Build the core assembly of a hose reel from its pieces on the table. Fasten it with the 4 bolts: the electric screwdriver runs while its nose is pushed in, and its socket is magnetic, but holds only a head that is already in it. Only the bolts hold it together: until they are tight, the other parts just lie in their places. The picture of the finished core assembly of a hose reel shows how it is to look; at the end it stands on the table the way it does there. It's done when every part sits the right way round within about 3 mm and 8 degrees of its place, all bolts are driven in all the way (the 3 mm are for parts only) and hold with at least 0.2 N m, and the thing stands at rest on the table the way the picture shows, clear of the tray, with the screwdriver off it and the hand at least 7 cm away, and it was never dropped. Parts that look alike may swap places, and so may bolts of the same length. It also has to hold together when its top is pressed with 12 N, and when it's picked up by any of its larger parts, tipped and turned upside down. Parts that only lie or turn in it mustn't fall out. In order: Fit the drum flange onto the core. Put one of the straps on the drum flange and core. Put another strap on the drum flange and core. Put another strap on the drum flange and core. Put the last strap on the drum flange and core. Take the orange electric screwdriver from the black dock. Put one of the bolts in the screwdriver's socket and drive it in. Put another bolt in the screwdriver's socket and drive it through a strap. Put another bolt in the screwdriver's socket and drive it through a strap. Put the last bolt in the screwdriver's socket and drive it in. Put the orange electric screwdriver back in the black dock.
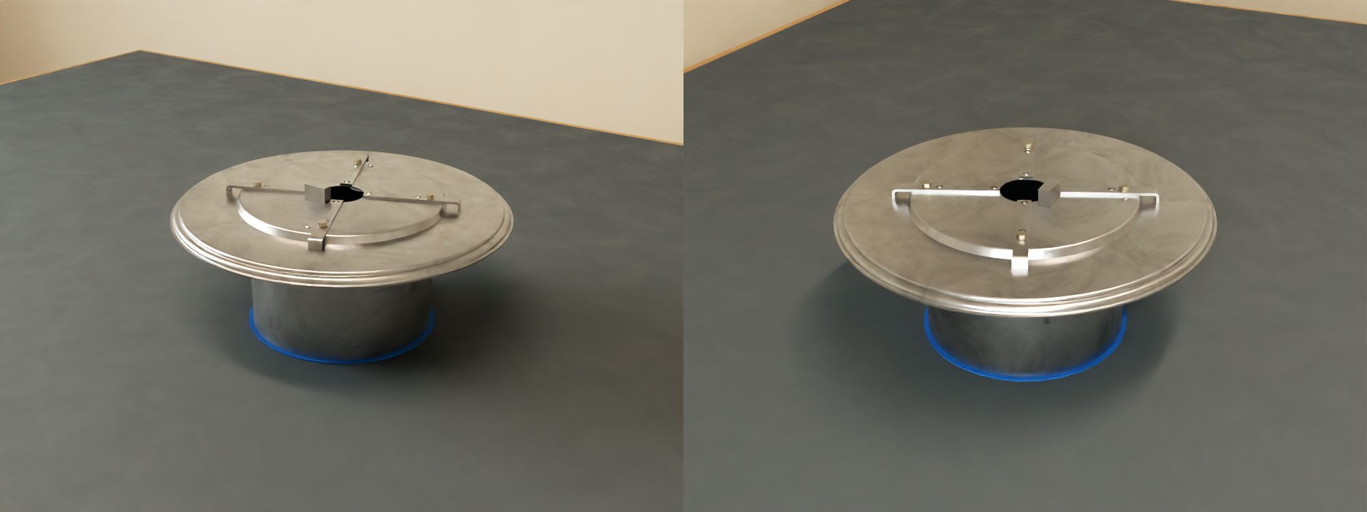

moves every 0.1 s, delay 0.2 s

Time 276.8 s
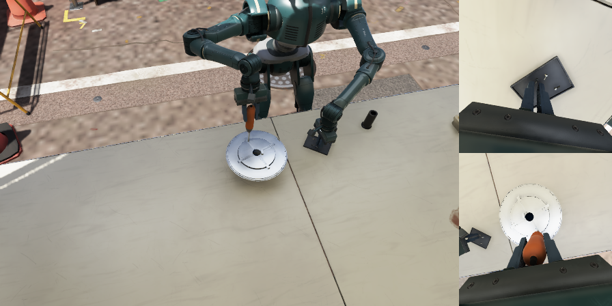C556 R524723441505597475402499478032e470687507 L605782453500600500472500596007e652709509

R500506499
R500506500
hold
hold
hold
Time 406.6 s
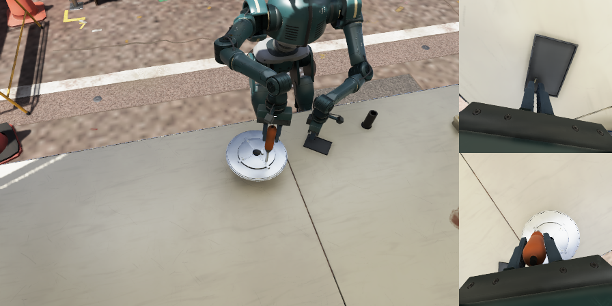C556 R540719413496597474401500513032e501681488 L599782465500600500455500411007e651735519

R500503500
R500502500
R500501500
R500501501
hold
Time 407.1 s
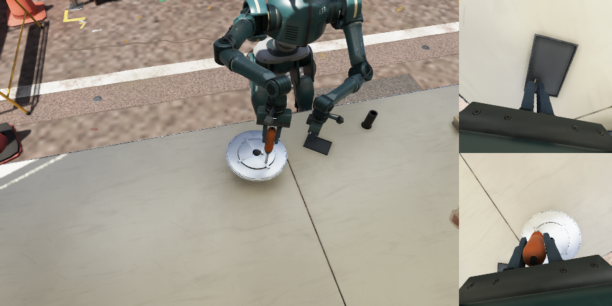C556 R540721413496597474401500513032e500682488 L599782465500600500455500411007e651735519

hold
hold
hold
hold
hold
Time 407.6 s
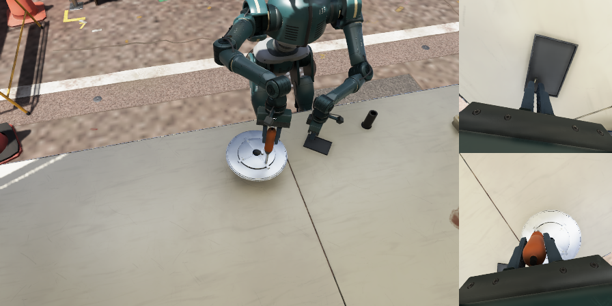C556 R540721413496597474401500513032e500682488 L599782465500600500455500411007e651735519

hold
hold
hold
R500500500
R500502500
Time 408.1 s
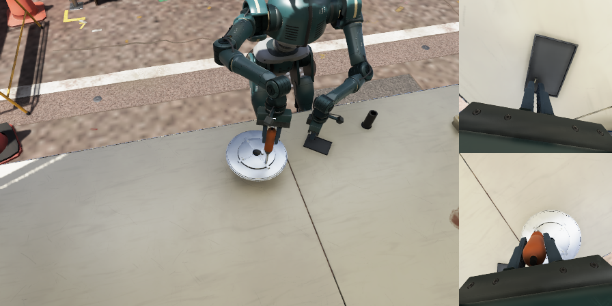C556 R540721413496597474401500513032e500682488 L599782465500600500455500411007e651735519

R500503500
R500504501
R500505500
R500506500
R500507500
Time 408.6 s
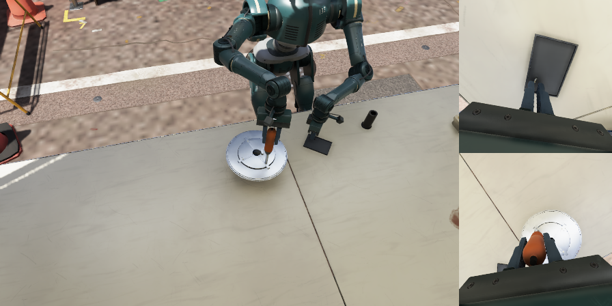C556 R540722413496596474401500513032e500683488 L599782465500600500455500411007e651735519

R500507500
hold
hold
hold
hold
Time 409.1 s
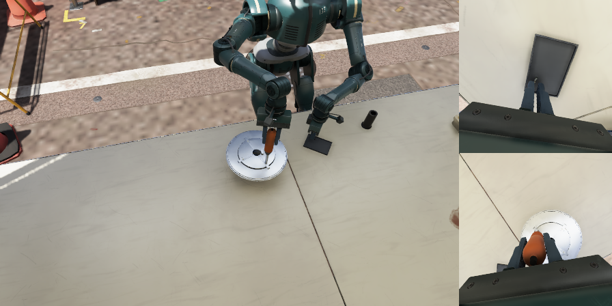C556 R540723413496596474401500513032e500683488 L599782465500600500455500411007e651735519

R500506500
hold
hold
R500506500
hold
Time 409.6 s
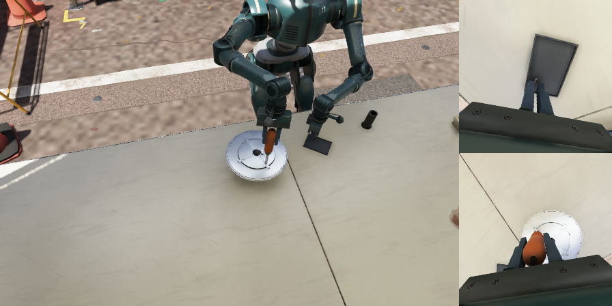C556 R540723413496596474401500513032e500683488 L599782465500600500455500411007e651735519

hold
R500506499
hold
hold
R500506500
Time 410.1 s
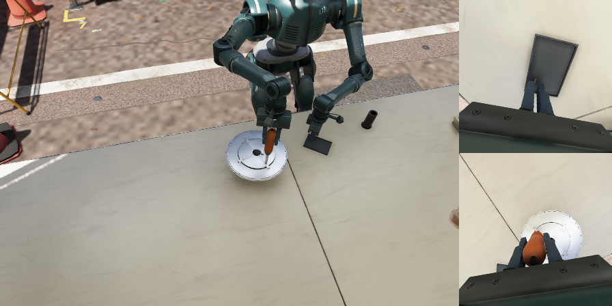C556 R540723413496597474401500513032e500683488 L599782465500600500455500411007e651735519

hold
hold
R500506500
hold
R500506499
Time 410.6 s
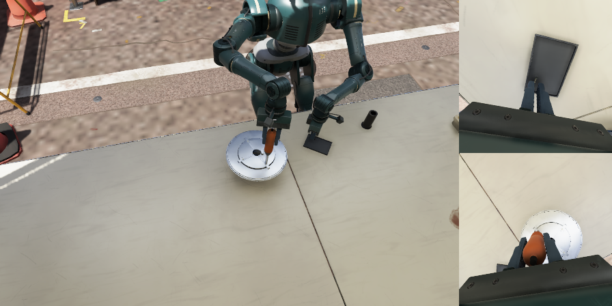C556 R540723413496596474401500513032e500683488 L599782465500600500455500411007e651735519

hold
R500506499
hold
R500506500
hold
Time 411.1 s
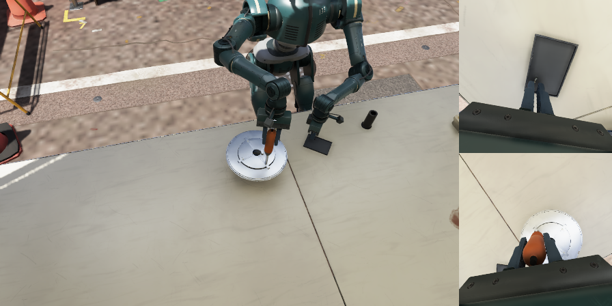C556 R540723413496597474401500513032e500683488 L599782465500600500455500411007e651735519

R500506500
hold
hold
hold
hold
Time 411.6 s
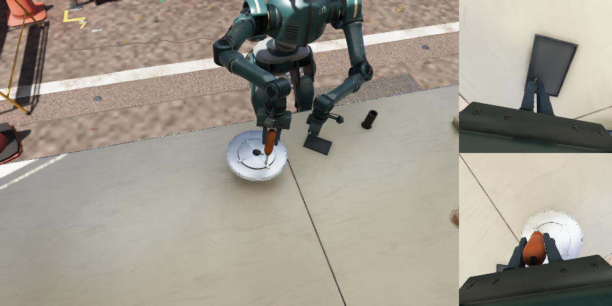C556 R540724413496596474401500513032e500683488 L599782465500600500455500411007e651735519

hold
hold
hold
hold
hold
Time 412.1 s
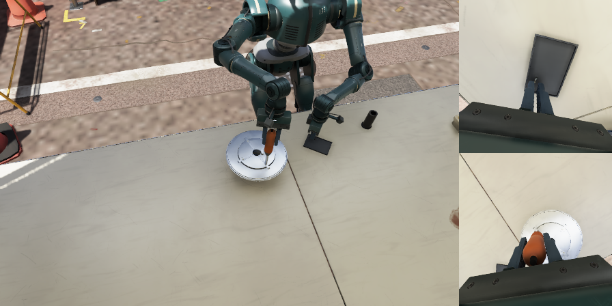C556 R540724413496596474401500513032e500684488 L599782465500600500455500411007e651735519

hold
hold
hold
hold
R500503500
